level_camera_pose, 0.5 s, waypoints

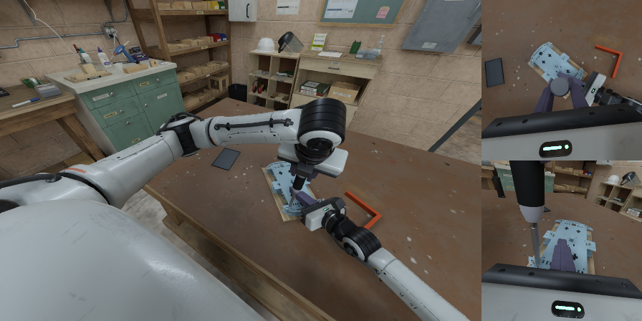R 204 506 375, -35 34 87, 93 0 38, 0. L 182 353 321, 23 88 41, 88 0 -48, 34. Base. Head 33 43. Camera 560, 0 68 73, 100 0 0
R551626344465534587593500538000 L545588330523588541588500452034 B500500500 E500500

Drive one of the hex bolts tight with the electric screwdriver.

R551628344465536586593500538001 L546590330523588541588500452024
